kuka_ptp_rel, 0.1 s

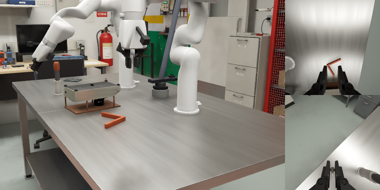R joints 14 16 2 110 -47 44 92, 654 -248 195, 43 -40 -81, -70 -71 -2, 11. L joints 5 -15 -23 121 -6 73 -106, 441 481 291, 0 0 -100, 100 0 0, 25. Camera 983 1499 439, -48 -84 -23, -87 50 0

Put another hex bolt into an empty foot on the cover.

R: PTP_REL {A1 2.49, A2 1.44, A3 0.59, A4 -2.09, A5 -1.21, A6 2.62, A7 2.38}
R: GRIP(6.9)
